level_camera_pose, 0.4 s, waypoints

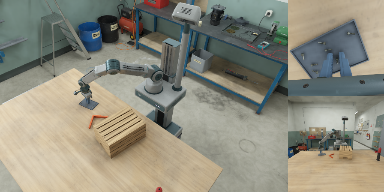R -468 1331 1343, 0 100 0, -66 0 75, 13. Base. Camera 1351, 1 68 73, 100 -2 0
R383833586500600500434500575013 B500500500

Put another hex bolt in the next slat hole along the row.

hold
